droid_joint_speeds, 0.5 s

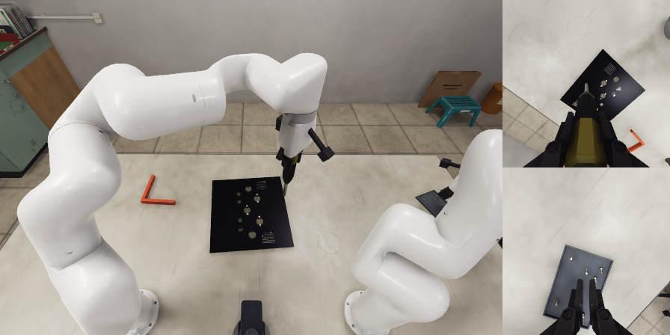R joints -37 28 -15 108 29 49 -110, 442 -724 73, 19 16 -97, 64 -77 0, 8. L joints 37 15 19 85 -5 81 101, 390 -112 310, 0 0 -100, -71 71 0, 33. Camera -82 0 806, 66 0 -75, 0 -100 0

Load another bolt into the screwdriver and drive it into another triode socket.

[0.04, 0.07, 0.04, 0.00, 0.04, -0.08, 0.04, 0.90, 0.00, 0.00, 0.00, 0.00, 0.00, 0.00, 0.00, 1.00]
